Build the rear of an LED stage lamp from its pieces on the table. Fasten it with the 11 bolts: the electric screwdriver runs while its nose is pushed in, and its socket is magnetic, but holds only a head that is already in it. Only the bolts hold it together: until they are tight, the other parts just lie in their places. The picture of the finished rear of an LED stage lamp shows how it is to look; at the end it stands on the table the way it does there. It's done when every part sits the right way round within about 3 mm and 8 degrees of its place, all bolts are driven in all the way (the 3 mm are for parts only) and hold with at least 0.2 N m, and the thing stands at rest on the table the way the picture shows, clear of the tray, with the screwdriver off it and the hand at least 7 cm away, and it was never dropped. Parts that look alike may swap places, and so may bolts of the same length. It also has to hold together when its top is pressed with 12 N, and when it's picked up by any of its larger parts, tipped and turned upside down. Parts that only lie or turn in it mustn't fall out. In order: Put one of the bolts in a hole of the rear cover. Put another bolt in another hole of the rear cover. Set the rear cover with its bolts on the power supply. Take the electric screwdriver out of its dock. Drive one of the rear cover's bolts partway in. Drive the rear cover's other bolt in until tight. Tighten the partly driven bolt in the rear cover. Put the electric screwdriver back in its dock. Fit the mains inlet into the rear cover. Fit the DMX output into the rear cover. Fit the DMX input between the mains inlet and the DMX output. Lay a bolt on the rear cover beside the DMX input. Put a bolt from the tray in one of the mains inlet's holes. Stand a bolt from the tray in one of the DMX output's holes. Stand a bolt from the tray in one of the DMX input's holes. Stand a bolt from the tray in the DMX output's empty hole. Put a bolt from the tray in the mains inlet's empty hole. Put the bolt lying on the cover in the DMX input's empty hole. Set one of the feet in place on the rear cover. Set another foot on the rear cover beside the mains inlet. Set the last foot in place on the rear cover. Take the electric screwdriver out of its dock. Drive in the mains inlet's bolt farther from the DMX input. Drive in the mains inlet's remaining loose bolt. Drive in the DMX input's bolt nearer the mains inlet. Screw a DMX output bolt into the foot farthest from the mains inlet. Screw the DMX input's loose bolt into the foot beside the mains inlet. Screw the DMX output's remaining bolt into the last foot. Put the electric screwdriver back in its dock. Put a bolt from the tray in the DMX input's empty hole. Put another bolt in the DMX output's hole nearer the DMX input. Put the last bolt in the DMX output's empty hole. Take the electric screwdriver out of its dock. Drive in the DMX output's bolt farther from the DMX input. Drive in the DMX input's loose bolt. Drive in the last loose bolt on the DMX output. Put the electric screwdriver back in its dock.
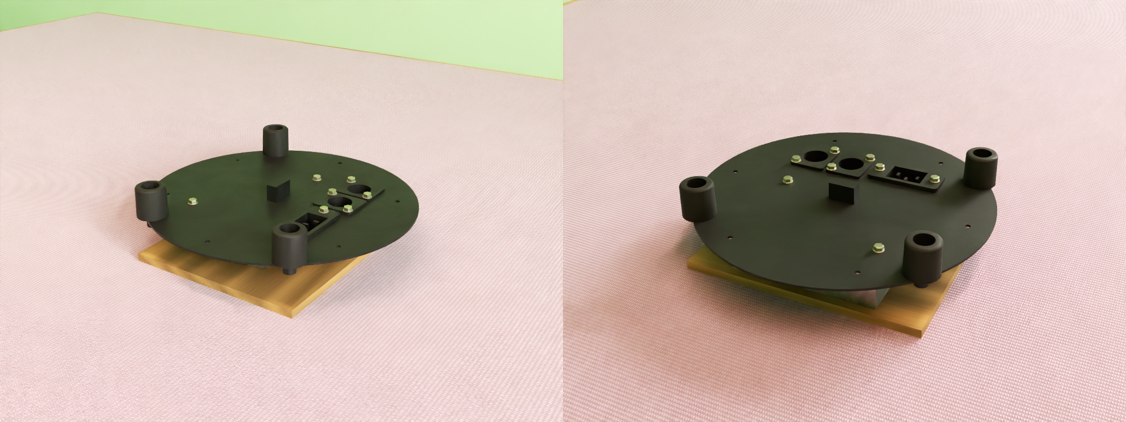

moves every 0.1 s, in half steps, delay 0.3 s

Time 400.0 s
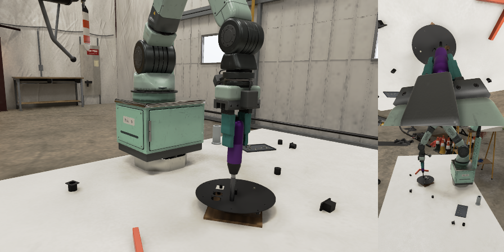C511 R529536399499600499416499446034e502412440

hold
hold
hold
hold
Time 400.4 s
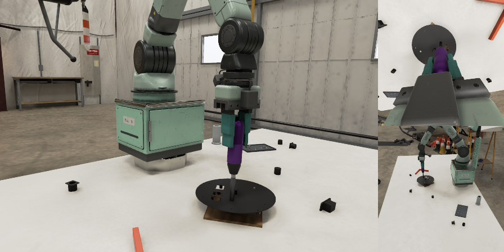C511 R529536399499600499416499446034e502412440

R500504500
R500498500
R502488502
R506478506500498500500
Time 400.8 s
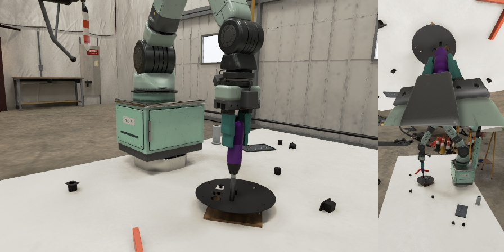C511 R529536399499600499416499446034e502412440

R521470515500496500500
R537466526500494498500
R556470542500490500500
R568474553500486500500
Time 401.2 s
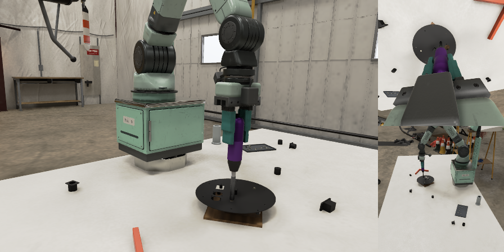C511 R530533400499600499417499445034e501410443

R577476563500484500500
R577480569500484500500
R575484575500484500500
R572484579500484500500
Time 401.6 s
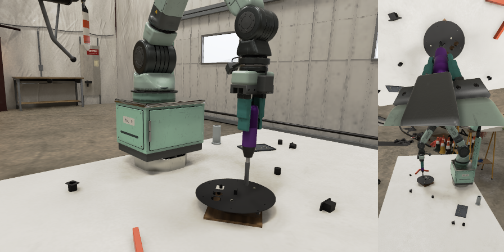C511 R545526412500600499422499437034e506408451

R564484583502484500500
R558484586502484498500
R556486590500484498500
R554486594500484500500
